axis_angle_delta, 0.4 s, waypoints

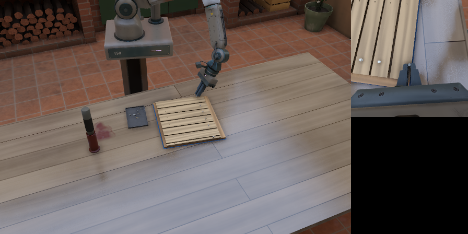R 358 327 37, 14 -48 -87, -96 -28 0, 5. Base. Camera 1711 56 1097, -74 8 -66, 12 99 0

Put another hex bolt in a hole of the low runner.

position: 0.0 0.0 -0.5; rotation: 0.75 -0.13 0.65 0.7; gripper: 0.3
base: 0.0 0.0 0.0
